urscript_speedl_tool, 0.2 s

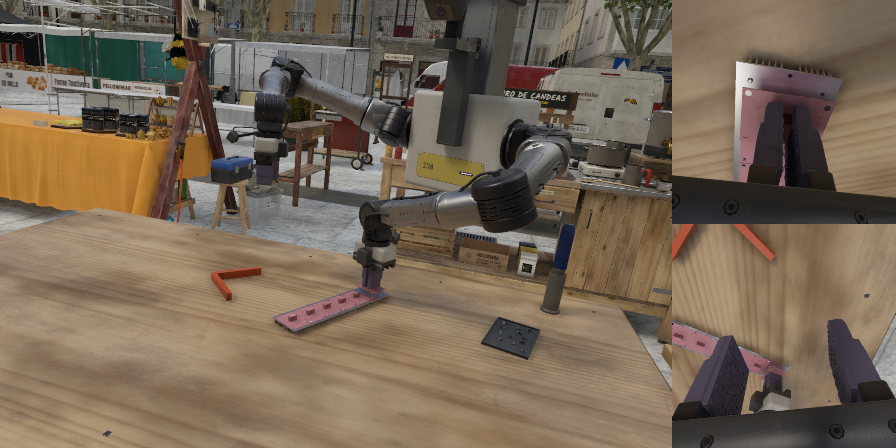R -156 242 1199, 0 100 0, 8 0 100, 62. L 128 461 1091, 0 100 1, 70 1 -71, 7. Base. Camera 501, 2 28 96, 100 -9 0

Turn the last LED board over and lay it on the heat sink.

speedl(in_tool([0.000, 0.000, 0.000, 0.00, 0.00, 0.00]), a=5) # right
rq_move(86) # right
speedl(in_tool([0.001, -0.005, 0.010, 0.00, 0.00, 0.00]), a=5) # left
rq_move(255) # left
set_base([0.000, 0.000, 0.00])
